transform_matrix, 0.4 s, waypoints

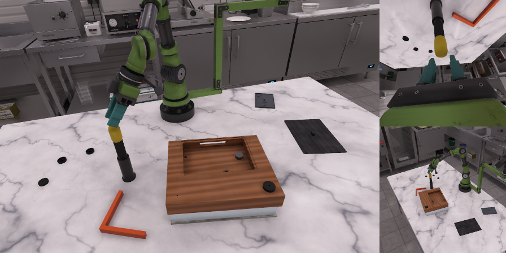R 361 -240 247, 12 -56 -82, 98 20 0, 35. Camera 941 -127 592, -80 16 -58, 23 97 -5
matrix: -0.168 0.979 0.116 0.361 0.802 0.205 -0.561 -0.240 -0.573 -0.001 -0.820 0.247; gripper: 0.035

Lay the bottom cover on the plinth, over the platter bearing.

matrix: -0.279 0.944 0.177 0.355 0.795 0.330 -0.510 -0.163 -0.539 -0.002 -0.842 0.227; gripper: 0.032
